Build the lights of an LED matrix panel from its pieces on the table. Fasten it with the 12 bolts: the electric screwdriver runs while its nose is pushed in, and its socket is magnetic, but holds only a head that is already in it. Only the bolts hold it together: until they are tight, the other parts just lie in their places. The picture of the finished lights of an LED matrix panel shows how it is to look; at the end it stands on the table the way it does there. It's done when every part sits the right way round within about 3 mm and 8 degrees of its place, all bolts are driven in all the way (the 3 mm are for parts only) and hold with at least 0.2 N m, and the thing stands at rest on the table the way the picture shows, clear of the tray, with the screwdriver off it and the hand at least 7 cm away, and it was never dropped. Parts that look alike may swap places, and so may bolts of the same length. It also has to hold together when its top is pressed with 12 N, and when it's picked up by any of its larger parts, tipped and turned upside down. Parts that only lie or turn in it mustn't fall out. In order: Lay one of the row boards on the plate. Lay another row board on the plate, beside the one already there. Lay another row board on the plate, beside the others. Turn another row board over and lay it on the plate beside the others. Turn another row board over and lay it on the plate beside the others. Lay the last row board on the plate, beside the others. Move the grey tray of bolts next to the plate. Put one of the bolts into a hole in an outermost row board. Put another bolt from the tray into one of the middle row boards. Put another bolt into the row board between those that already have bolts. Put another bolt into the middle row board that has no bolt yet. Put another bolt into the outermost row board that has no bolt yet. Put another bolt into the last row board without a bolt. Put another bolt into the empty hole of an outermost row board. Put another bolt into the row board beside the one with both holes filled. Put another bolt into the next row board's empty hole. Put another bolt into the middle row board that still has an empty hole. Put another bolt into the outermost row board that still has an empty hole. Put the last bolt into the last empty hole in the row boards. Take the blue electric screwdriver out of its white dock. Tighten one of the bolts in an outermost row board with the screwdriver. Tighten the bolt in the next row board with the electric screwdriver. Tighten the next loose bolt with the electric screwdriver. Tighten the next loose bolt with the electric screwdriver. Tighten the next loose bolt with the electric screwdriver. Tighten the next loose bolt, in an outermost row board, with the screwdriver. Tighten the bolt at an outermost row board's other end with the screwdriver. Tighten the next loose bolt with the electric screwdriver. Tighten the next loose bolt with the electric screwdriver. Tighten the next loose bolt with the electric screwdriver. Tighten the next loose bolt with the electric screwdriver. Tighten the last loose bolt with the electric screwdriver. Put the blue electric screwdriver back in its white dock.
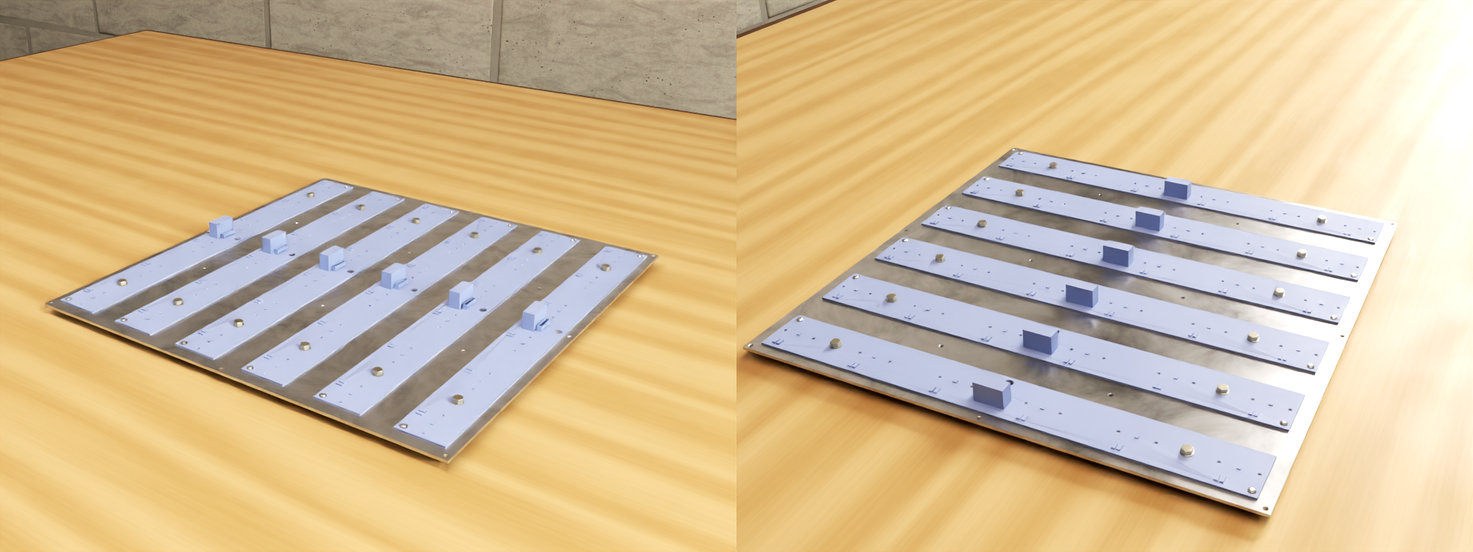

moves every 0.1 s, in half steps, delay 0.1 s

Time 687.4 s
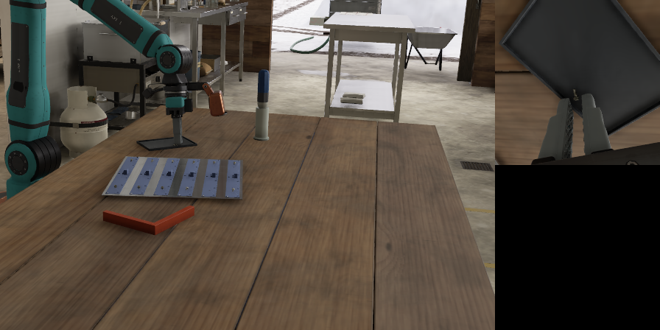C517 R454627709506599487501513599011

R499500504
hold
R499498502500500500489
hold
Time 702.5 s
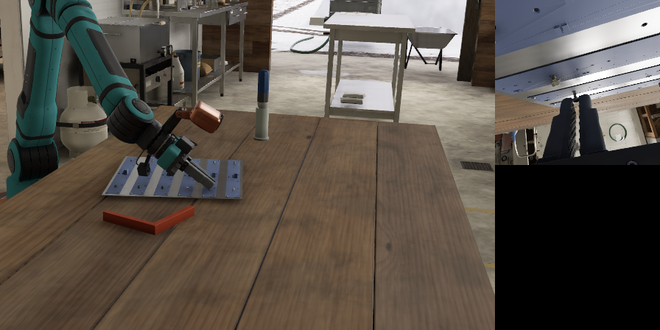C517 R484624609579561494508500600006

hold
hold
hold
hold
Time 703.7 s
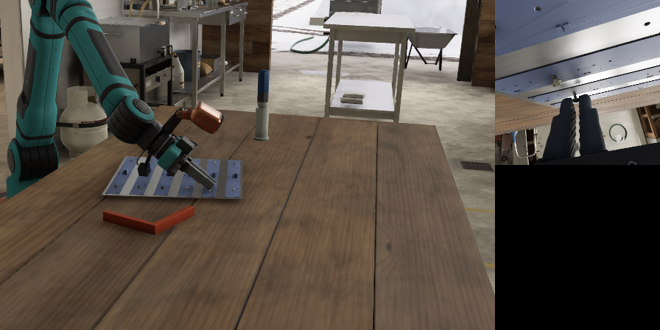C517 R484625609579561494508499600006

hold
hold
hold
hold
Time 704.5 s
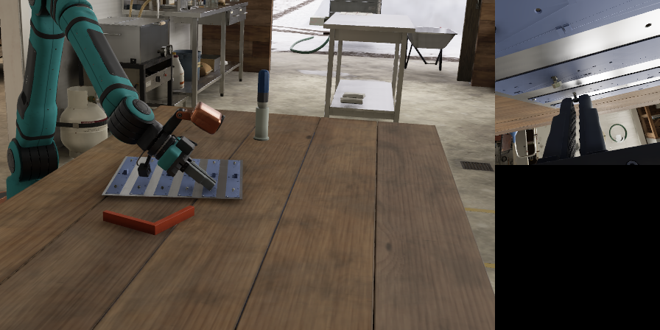C517 R484625609579561494508500600006

hold
hold
hold
hold
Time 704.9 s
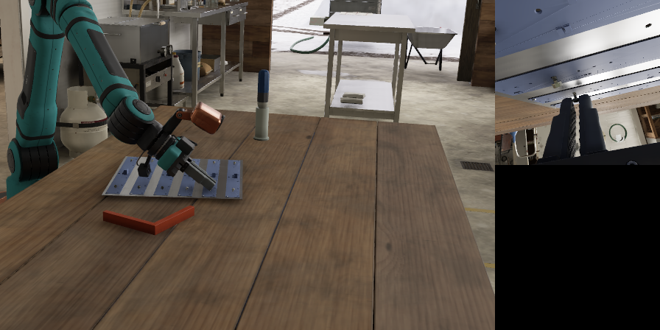C517 R484625609579561494508500600006

hold
hold
hold
hold
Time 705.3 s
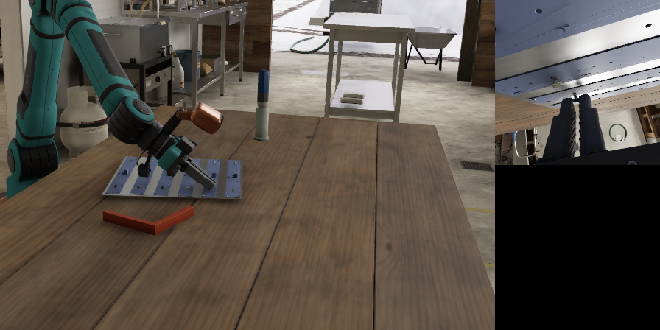C517 R484625609579561494508499600006

hold
hold
hold
hold
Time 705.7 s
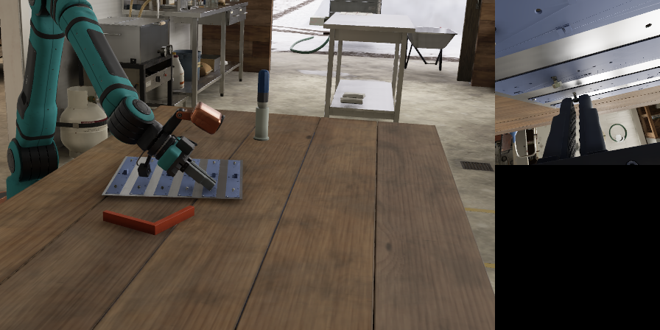C517 R484625609579561494508499600006

hold
hold
hold
hold
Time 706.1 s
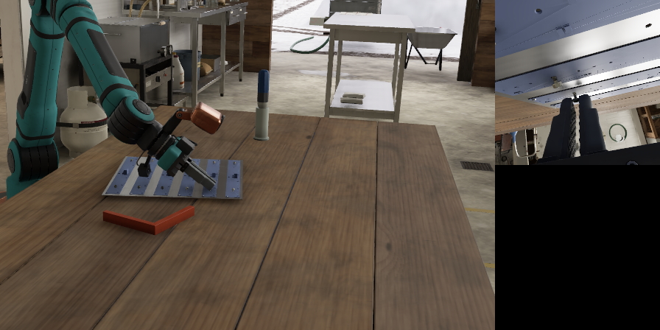C517 R484625609579561494508499600006

hold
hold
hold
hold
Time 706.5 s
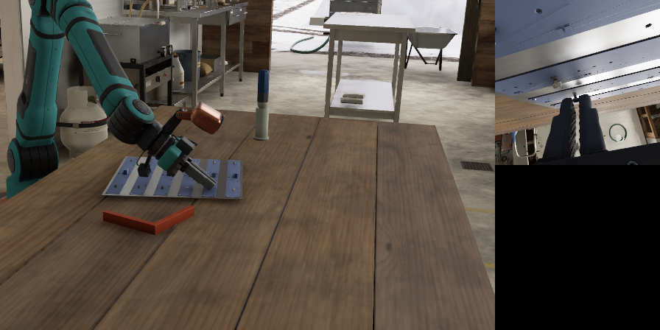C517 R484625609579561494508499600006

hold
hold
hold
hold
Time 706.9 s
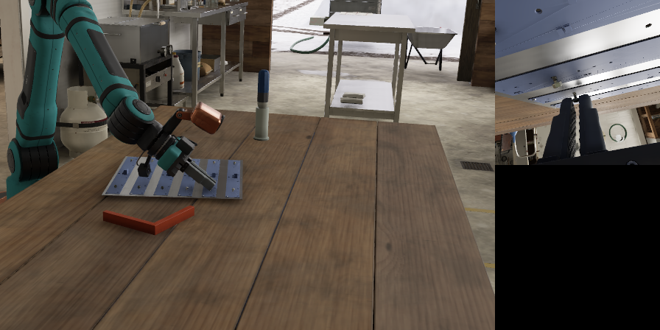C517 R484625609579561494508499600006

hold
hold
hold
hold
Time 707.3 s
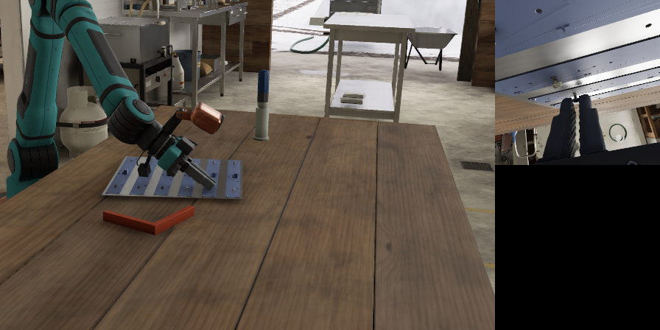C517 R484625609579561494508499600006

hold
hold
hold
hold
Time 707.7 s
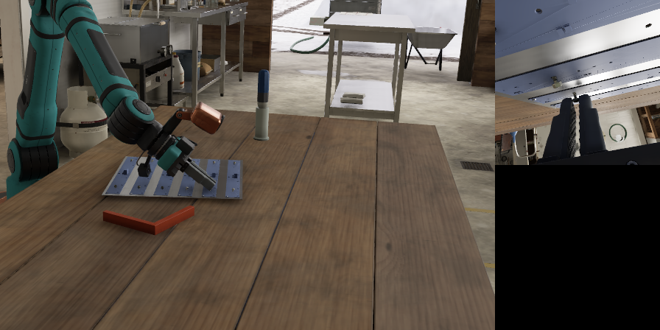C517 R484625609579561494508499600006

hold
hold
hold
hold
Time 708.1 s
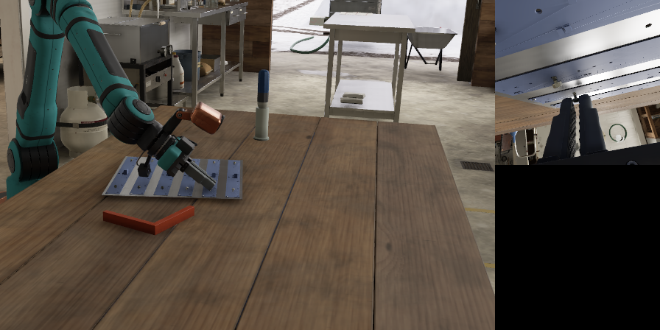C517 R484625609579561494508499600006

hold
hold
hold
hold
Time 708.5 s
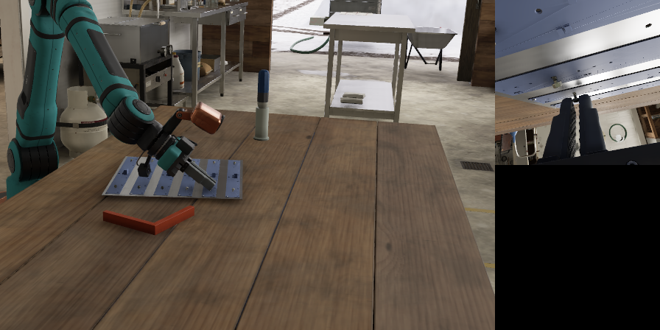C517 R484625609579561494508499600006

hold
hold
hold
R499500502500500500508
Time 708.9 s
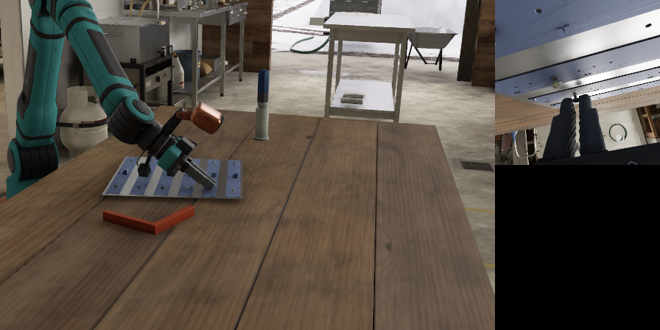C517 R484625609579561494508499600006

hold
R499500502500500500514
R499500502500500500505
hold
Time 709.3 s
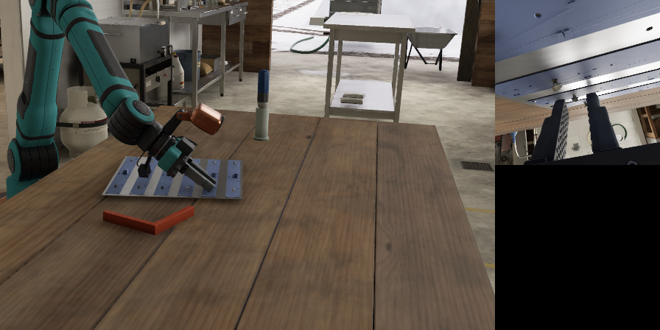C517 R484625609579561494508499600020

hold
R497494501
R497484501
R497470501
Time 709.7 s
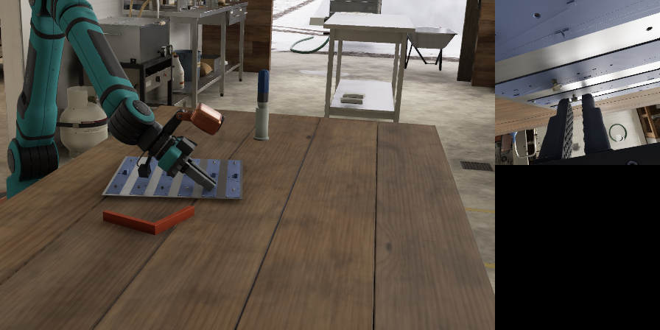C517 R484625609579561494508499600011

R497442503
R495416502
R497400503
R497398501
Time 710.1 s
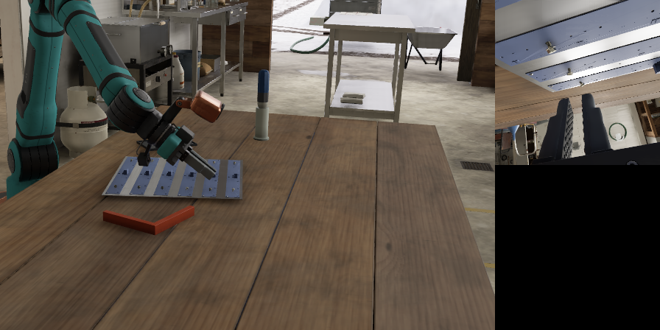C517 R484616609579561494508499600011

R499420502
R497444501
R497470501
hold
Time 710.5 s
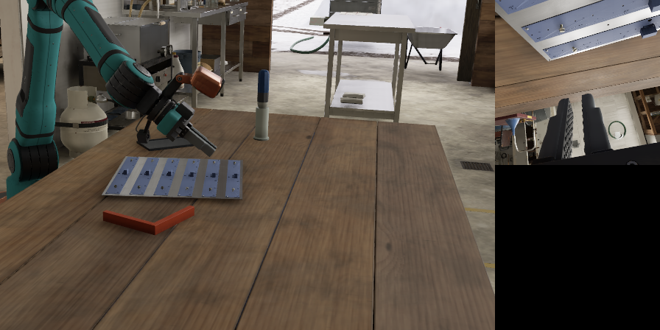C517 R484605609579561494508499600011

hold
hold
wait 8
B500499500
B498491500
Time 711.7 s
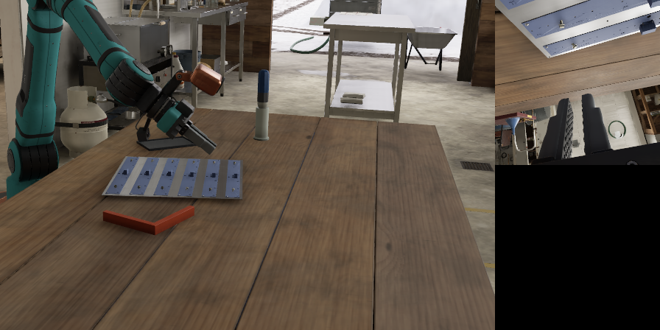C517 R484603609579561494508499600011

B494477500
B489463500
B486452500
B485446500
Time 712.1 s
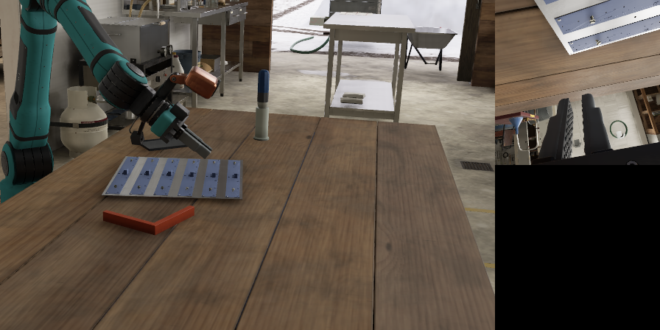C517 R482603600579561494508499600011

B485445500
B486448500
B488456499
B491468499
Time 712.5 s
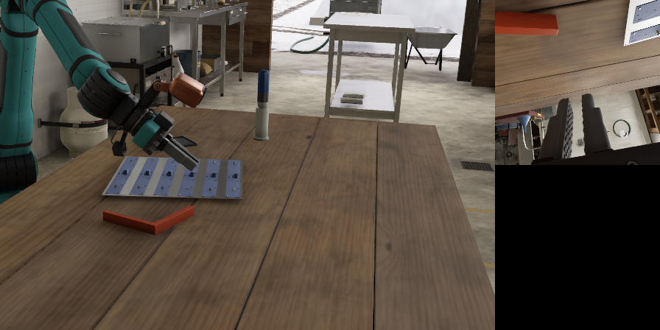C517 R476603574579561494508499600011

B495483500
hold
hold
hold
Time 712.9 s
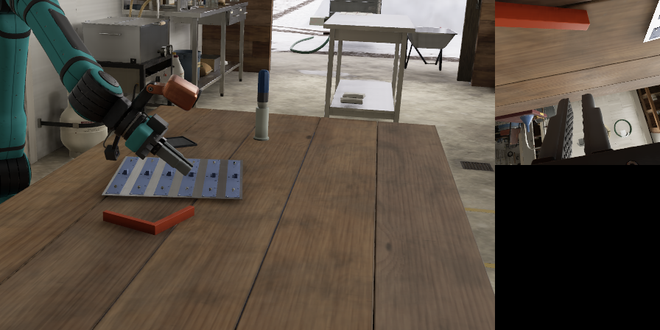C517 R474603568579561494508499600011

hold
hold
hold
hold
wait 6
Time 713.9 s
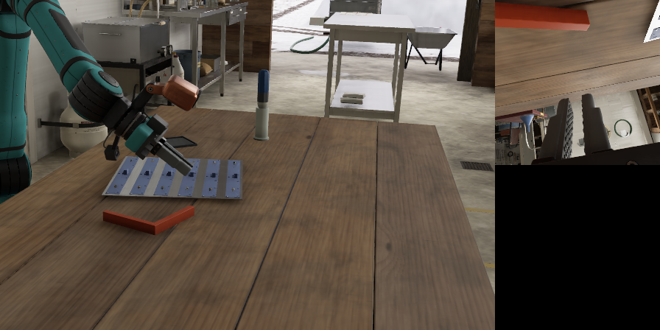C517 R474603568579561494508499600011

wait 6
R497490501
R497482501
R497454503
R494420504
R494396504
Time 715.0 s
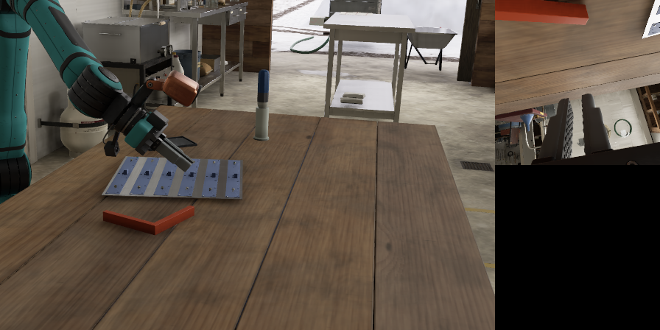C517 R474600568579561494508499600011

R496392505500500500504
R502412518499500502500
R508440537500500504500
R515462568501502509500
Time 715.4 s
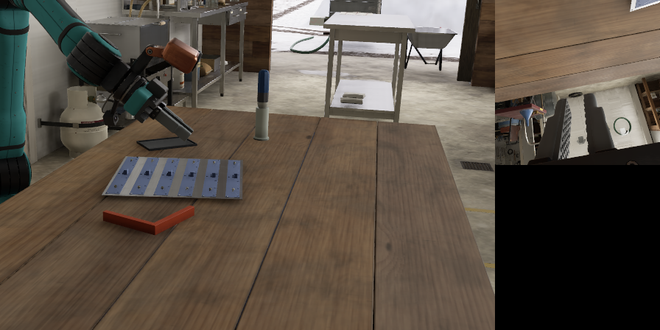C517 R474585569579562494508499600015

R524474596501502513503
R531482618502504518500
R535486630501504520503
R535484637501502522500
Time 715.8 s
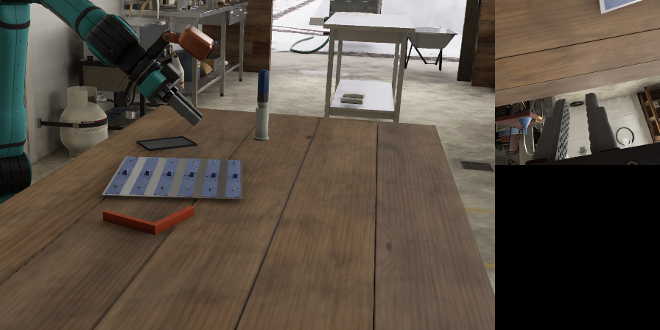C517 R478581584574567494509499600022

R531484640502502522503
R529484641503502520500
R526486642503504520500
R529486641503504520500
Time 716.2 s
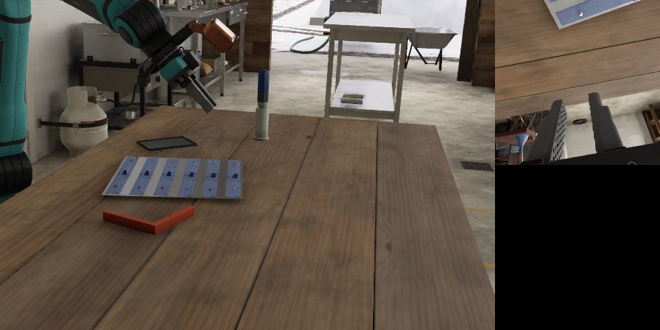C517 R484579607565576493511499599024

R531482642503502520506
R532480638503502520500
R530480637503502520500
R528484636502502522500
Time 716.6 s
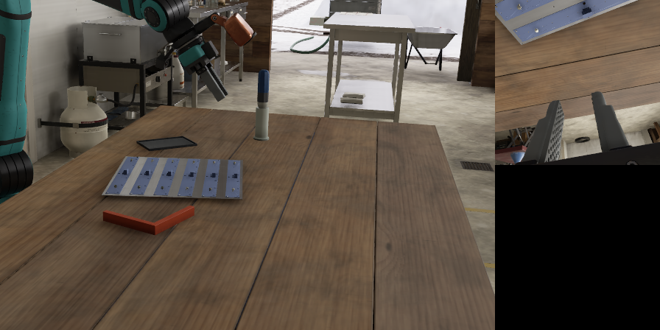C517 R488577626557582493512499599030

R528488638502502522505
R529490639503504520500
R531488640503504520503
R531488640505504521500
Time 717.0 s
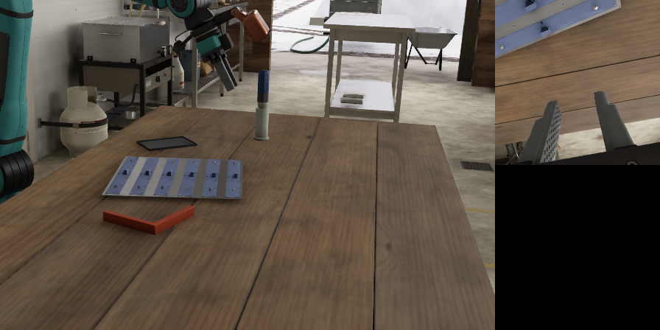C517 R494575651545589493515500599039

R532486642505502521503
R531488642505502521500
R531488640505502521503
R529488639505504521500
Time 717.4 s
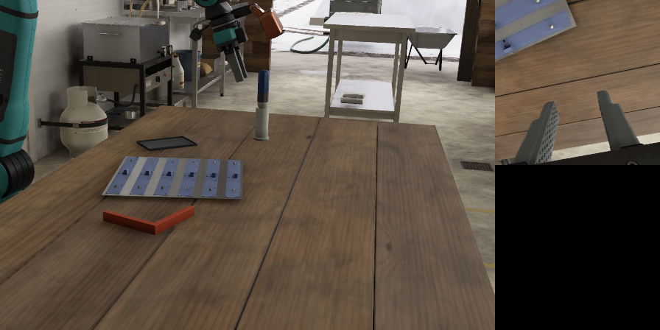C517 R499574674533594495516500599045

R531488642505504521503
R528486643505502521500
R527486645505502521503
R525486644505502521500
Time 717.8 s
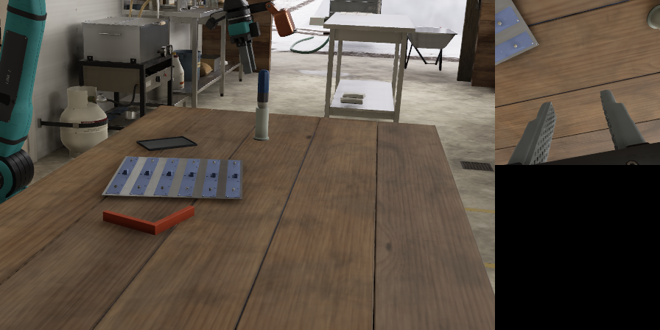C517 R504572696522598496518500598051

R526484642506504519503
R528484638506504519500
R530482637505504521500
R528486632506502519500
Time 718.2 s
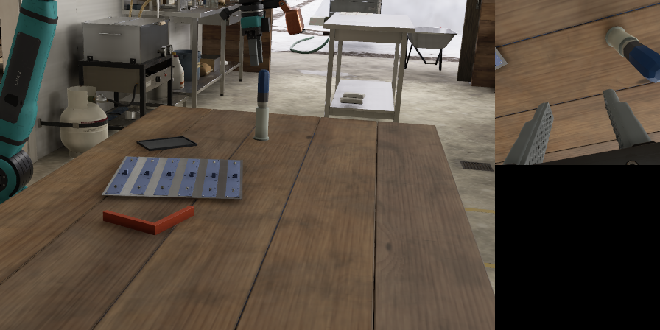C517 R508570719511599498520500598053

R523492622506502519500
R515500597505502515500
R508508565503502510505
R504512536502500505500
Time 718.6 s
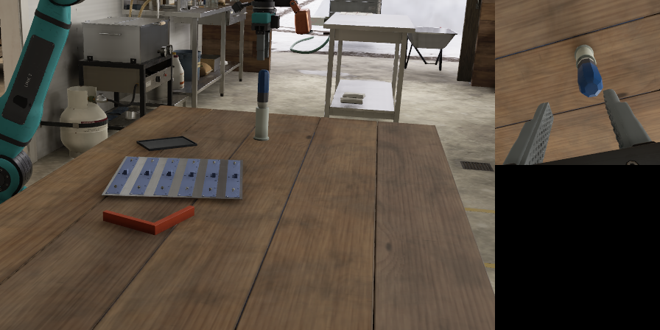C517 R512569738501600500521500598053

hold
R500502506502500501497
hold
hold
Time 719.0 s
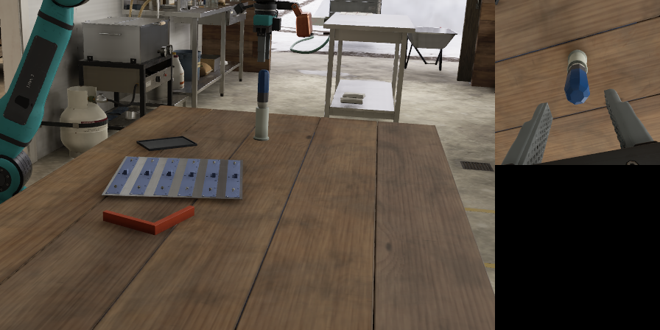C517 R512570741499600501522500598055

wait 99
R498502499
R498508499
R501522498
R501536496498500499497
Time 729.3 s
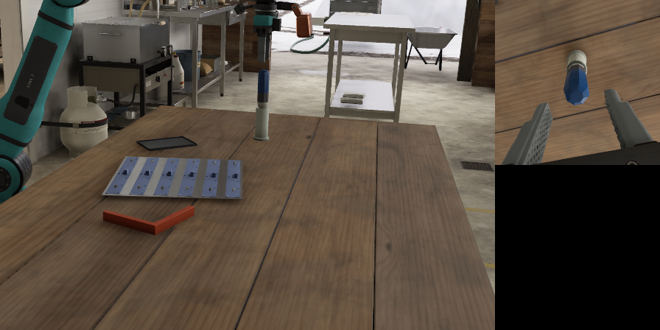C517 R513571741499600501522499598055

R501552496498500499507
R499562497500500500495
R498572499500500500500
R498582499500500500497
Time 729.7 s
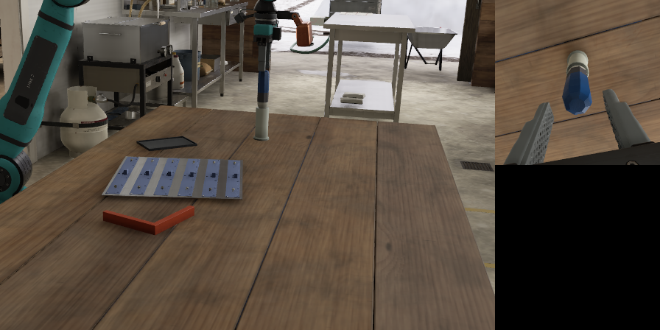C517 R513579740499600500522500598047

R500584500
R500576500
R500558500
R498540499
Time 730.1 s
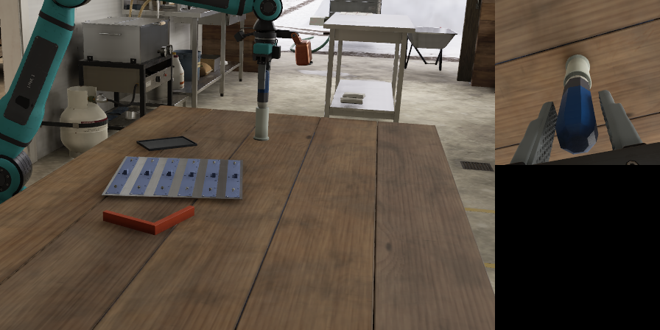C517 R513592740499600500522500598044

R498524499
R497518501
R498512499
R498508499
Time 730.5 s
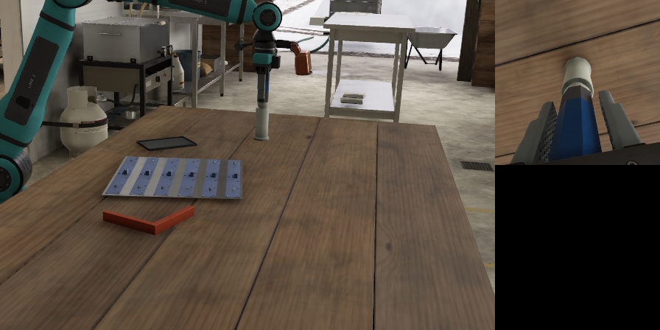C517 R513598740499600500522500598044

hold
R499504497500500500460
R499504497500500500460
R500504500500500500467
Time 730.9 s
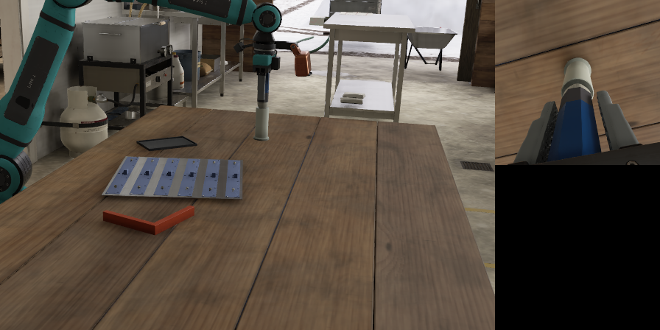C517 R513599740499600500522500598033

R500504500
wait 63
R501498498
R501490498
R500462500
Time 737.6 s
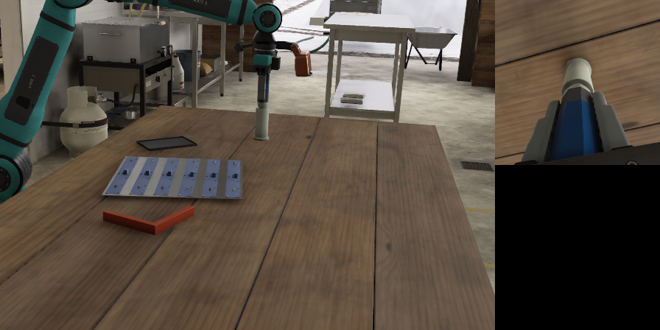C517 R513599740499600500522500598032

R500428500
R498390499
R494368498
R496368499
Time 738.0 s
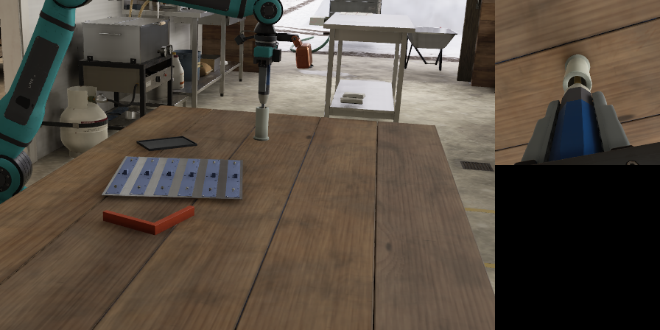C517 R514590740499600500522500598032

R496380499
R496412499
R496442494
R493468478
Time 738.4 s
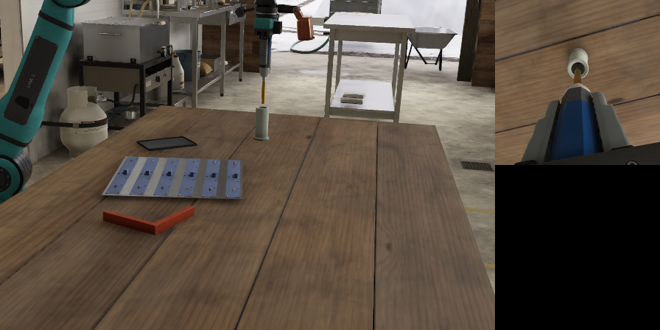C517 R513571740499600500522500598032

R490484458
R484492428
R479494401
R474496381
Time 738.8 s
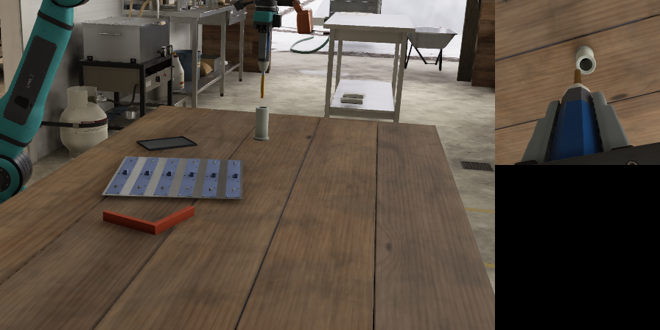C517 R512568735499600500522500598032

R472496370
R469496367
R467498364
R467500364
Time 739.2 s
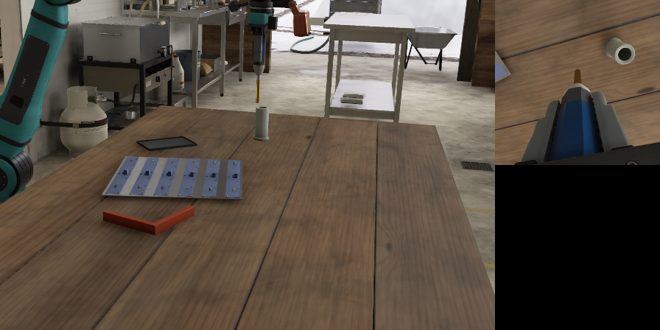C517 R509568717499600501522499598032

R467500364
R469500365
R469500365
R467508366
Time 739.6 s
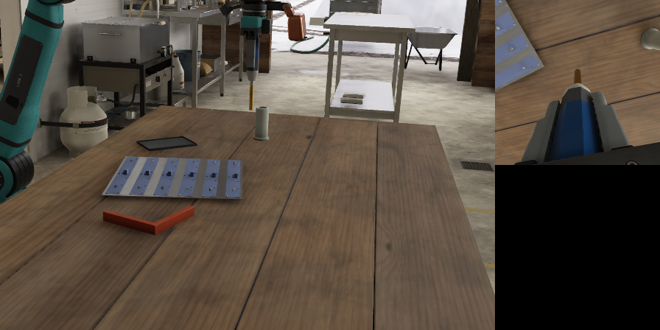C517 R504569693499600501522499598032

R463518371
R466540385
R475558401
R484578428
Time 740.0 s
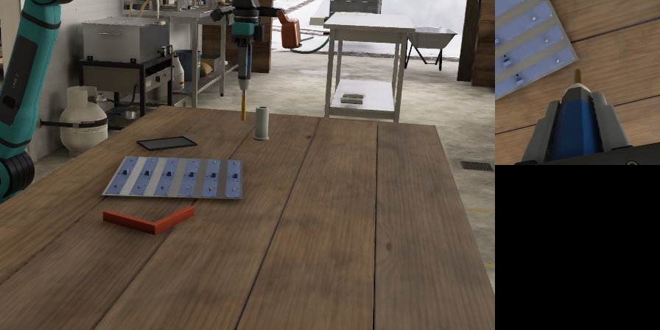C517 R498572671499600501522499598032

R491590454
R496588477
R499576491
R499552497
